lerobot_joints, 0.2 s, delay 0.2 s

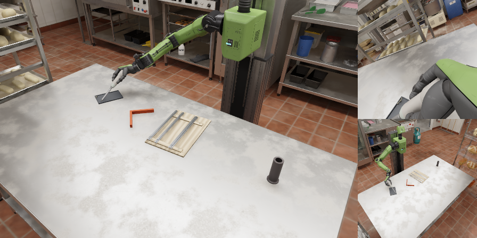R joints -10 59 101 -54 149, 521 -542 84, 86 2 -51, -4 -99 -11, 21, tips 16 21 124, 24 57 125, 6 58 125, -11 43 56. Torso joints 613. Base. Camera 1400 640 845, -63 -50 -59, -62 78 0
{"j1.pos": -10.0, "j2.pos": 59.1, "j3.pos": 101.1, "j4.pos": -53.8, "j5.pos": 148.8, "grip.pos": 22, "thumb_x.pos": 15.7, "thumb_y.pos": 20.9, "thumb_z.pos": 124.3, "index_x.pos": 23.6, "index_y.pos": 56.9, "index_z.pos": 124.9, "middle_x.pos": 6.1, "middle_y.pos": 57.9, "middle_z.pos": 125.3, "ring_x.pos": -10.9, "ring_y.pos": 43.5, "ring_z.pos": 56.3, "t1.pos": 613.3, "forward.pos": 0.0, "left.pos": 0.0, "turn_left.pos": 0.0}

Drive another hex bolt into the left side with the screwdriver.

{"j1.pos": -14.2, "j2.pos": 63.1, "j3.pos": 102.0, "j4.pos": -52.6, "j5.pos": 154.5, "grip.pos": 7, "thumb_x.pos": 18.5, "thumb_y.pos": 39.9, "thumb_z.pos": 120.3, "index_x.pos": 22.2, "index_y.pos": 49.0, "index_z.pos": 121.8, "middle_x.pos": 6.1, "middle_y.pos": 50.9, "middle_z.pos": 122.2, "ring_x.pos": -10.8, "ring_y.pos": 43.5, "ring_z.pos": 55.8, "t1.pos": 613.4, "forward.pos": 0.0, "left.pos": 0.0, "turn_left.pos": 0.0}
